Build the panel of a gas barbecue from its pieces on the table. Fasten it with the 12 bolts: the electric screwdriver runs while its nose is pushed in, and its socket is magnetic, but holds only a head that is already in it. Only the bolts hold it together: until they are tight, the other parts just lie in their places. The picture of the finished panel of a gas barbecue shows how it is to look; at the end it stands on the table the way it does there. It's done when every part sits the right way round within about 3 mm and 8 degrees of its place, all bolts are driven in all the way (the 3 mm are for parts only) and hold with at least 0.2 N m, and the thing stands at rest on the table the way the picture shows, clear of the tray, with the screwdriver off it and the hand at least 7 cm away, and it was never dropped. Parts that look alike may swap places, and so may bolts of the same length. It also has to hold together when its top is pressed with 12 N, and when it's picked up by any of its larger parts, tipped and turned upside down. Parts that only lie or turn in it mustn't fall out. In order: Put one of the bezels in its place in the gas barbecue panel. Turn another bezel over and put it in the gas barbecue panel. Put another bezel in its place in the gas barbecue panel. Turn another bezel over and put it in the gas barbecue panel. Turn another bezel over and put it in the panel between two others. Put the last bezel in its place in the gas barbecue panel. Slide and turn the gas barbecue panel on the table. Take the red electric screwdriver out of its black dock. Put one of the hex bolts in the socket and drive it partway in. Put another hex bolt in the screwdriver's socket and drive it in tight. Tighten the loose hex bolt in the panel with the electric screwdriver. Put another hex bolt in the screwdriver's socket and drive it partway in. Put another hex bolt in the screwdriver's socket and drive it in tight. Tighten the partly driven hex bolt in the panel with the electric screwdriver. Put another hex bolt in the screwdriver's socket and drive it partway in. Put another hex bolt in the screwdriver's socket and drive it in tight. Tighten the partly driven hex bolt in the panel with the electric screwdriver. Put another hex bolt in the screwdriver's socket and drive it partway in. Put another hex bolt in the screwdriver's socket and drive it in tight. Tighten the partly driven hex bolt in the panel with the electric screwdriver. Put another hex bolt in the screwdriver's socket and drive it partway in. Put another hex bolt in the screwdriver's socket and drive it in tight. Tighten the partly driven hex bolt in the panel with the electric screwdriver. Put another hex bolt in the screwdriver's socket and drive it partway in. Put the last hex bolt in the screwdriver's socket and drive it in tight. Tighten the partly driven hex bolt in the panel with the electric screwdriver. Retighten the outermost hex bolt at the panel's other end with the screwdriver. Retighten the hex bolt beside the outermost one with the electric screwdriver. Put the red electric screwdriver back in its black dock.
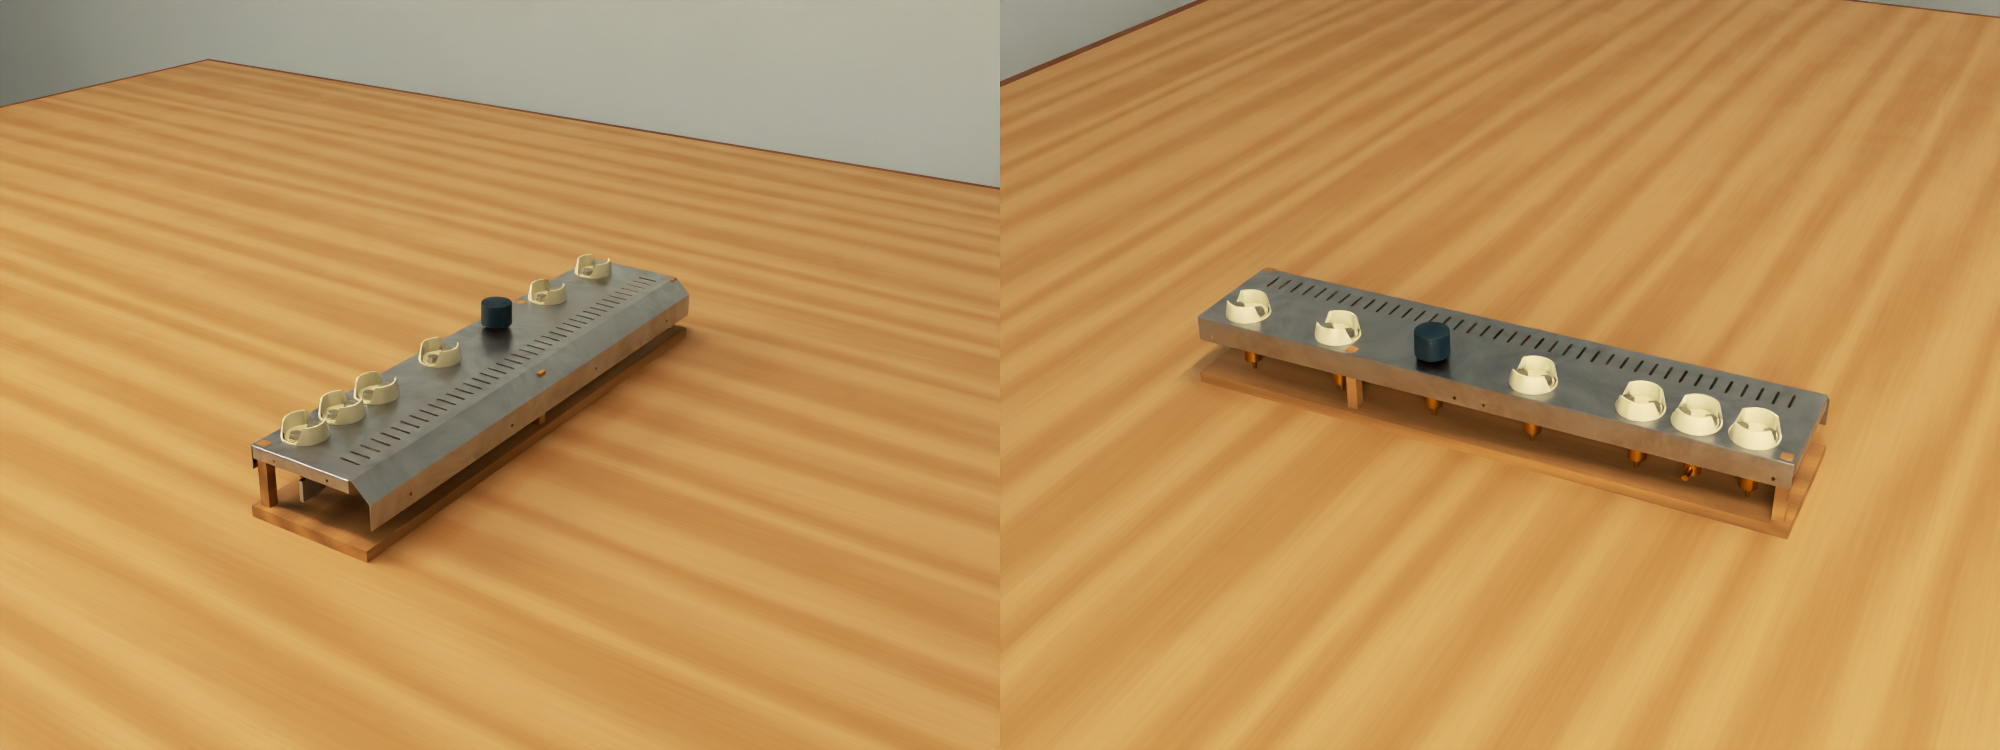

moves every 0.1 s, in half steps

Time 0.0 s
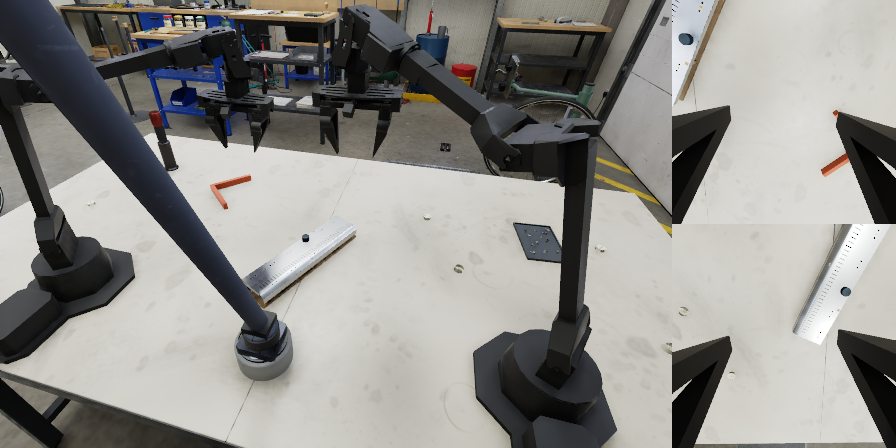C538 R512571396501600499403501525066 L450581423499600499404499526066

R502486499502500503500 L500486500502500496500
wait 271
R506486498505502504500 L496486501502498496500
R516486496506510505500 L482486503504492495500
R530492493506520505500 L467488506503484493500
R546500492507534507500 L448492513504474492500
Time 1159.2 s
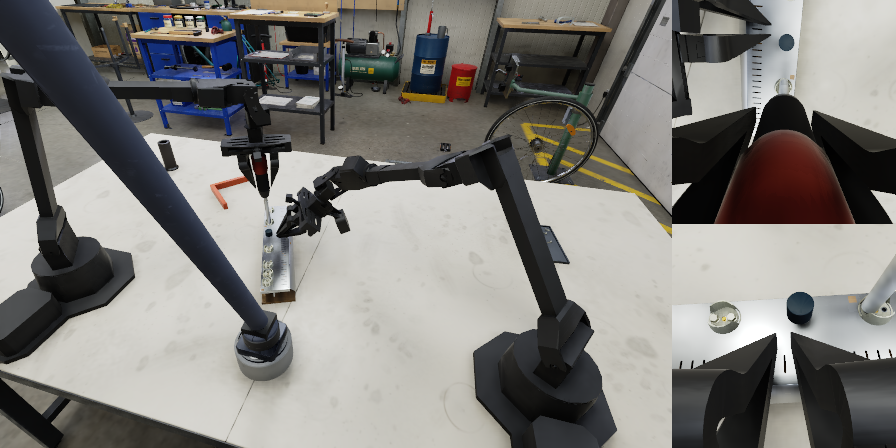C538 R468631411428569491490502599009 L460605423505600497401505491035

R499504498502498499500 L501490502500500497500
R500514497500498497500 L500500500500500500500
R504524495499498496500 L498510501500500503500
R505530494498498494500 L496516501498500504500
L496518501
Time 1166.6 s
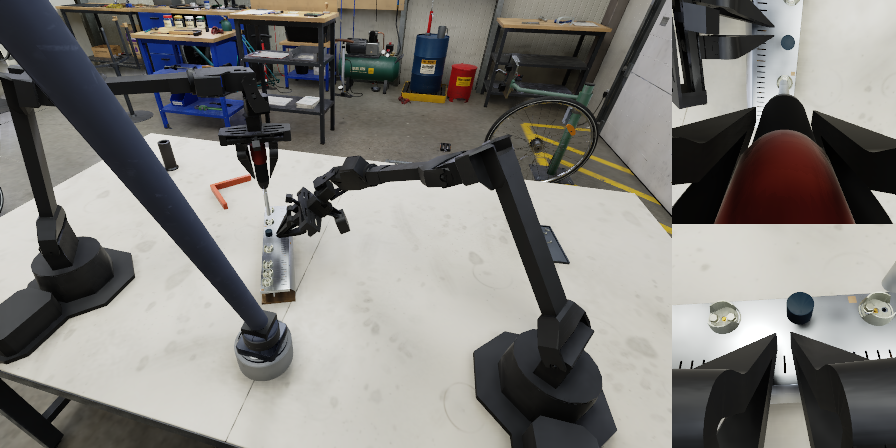C538 R468631411428569491490502599008 L460599423506600497401505491035

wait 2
R505526494
R499492498503498500500
R492452503506500505500
R492436506507500507500
R496428508
R506422505515496507500
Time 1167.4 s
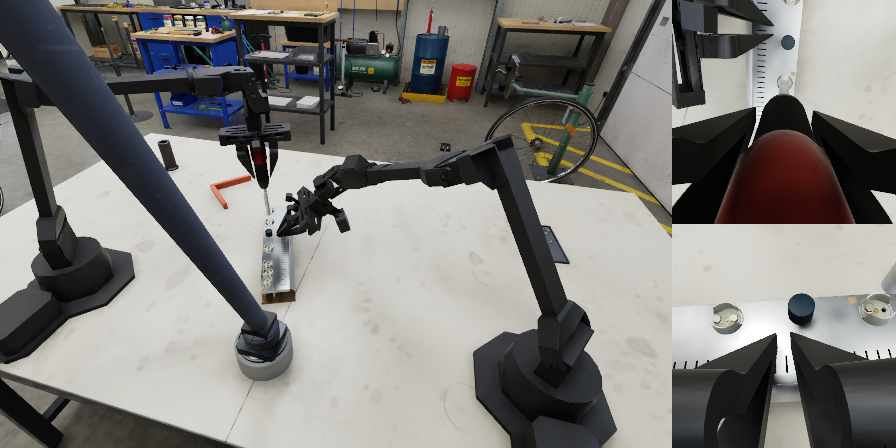C538 R468630411429569491490502599008 L460598423506600497401505491035

R519422506522490506500
R542424507532482504500
R564428510540474501500
R589428515552466497500
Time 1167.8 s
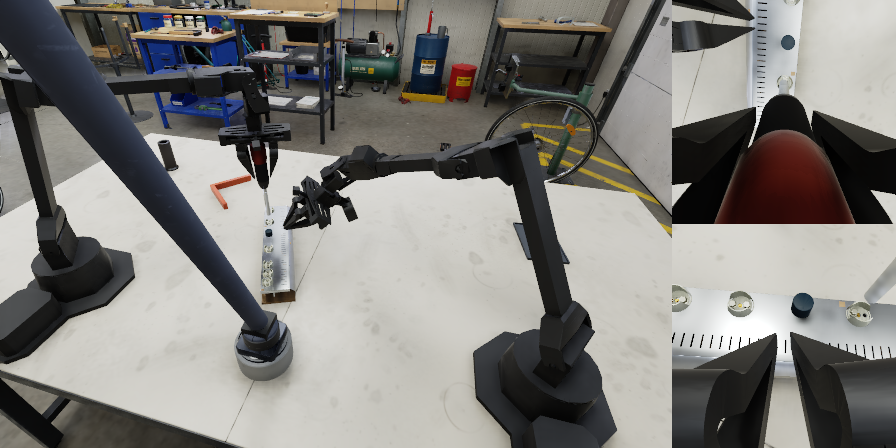C538 R473625411429571493481490598008 L460598423506600497401505491035

R611428514563458494500
R625430513567450491500
R631434511571446489500
R633442510569442487500
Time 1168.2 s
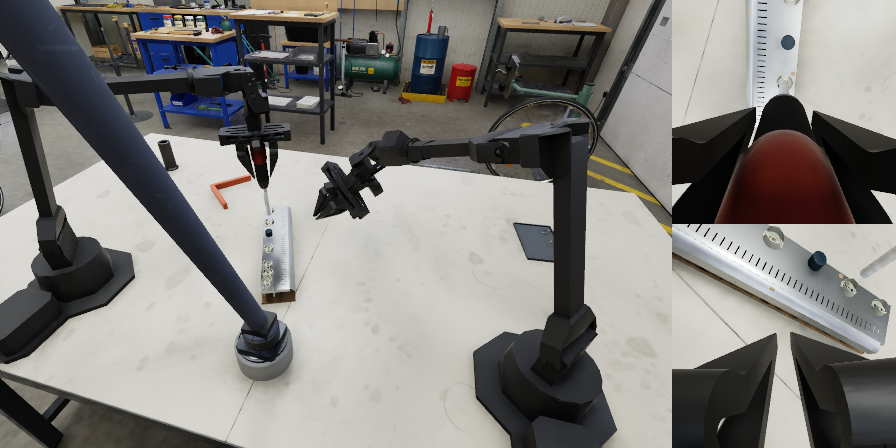C538 R494618413436577500451459576008 L460598423506600497401505491035

R637450510570440484500
R639458508566440482500
R639466508564438479500
R641472507561436478500
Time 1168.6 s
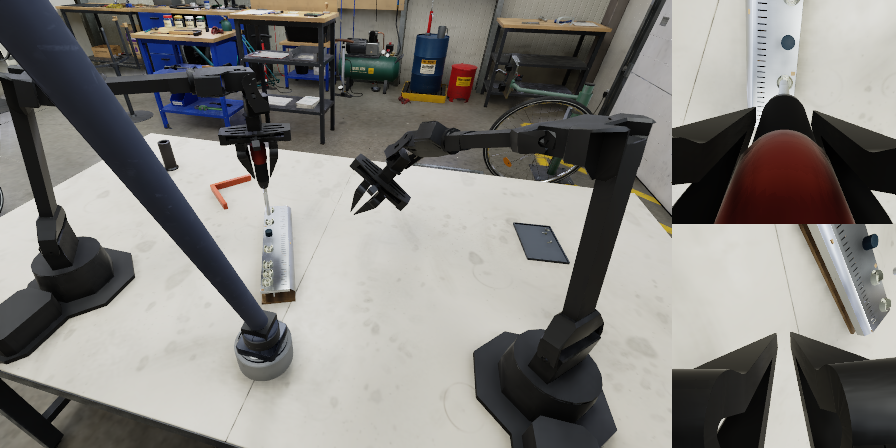C538 R516616414444583507424446536008 L460598423506600497401505491035

R640478506559434475500
R641482504556432475500
R641484507552430473500
R642486509549430472500
